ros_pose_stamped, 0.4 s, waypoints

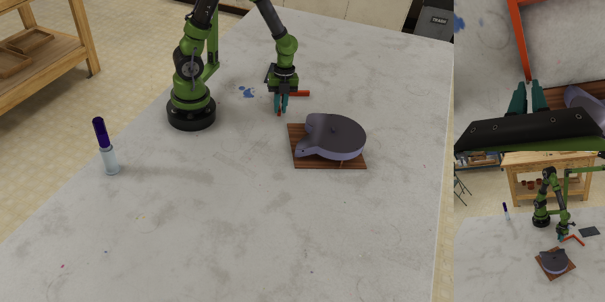R 274 133 39, 8 -14 -99, 89 45 0, 15. Camera 542 -841 811, -31 64 -70, 90 44 1
pose: {position: {x: 0.2740, y: 0.1330, z: 0.0395}, orientation: {x: 0.522, y: 0.849, z: -0.040, w: 0.069}}
gripper: {position: 0.0150}

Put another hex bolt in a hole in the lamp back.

pose: {position: {x: 0.2722, y: 0.1321, z: 0.0395}, orientation: {x: 0.522, y: 0.849, z: -0.039, w: 0.068}}
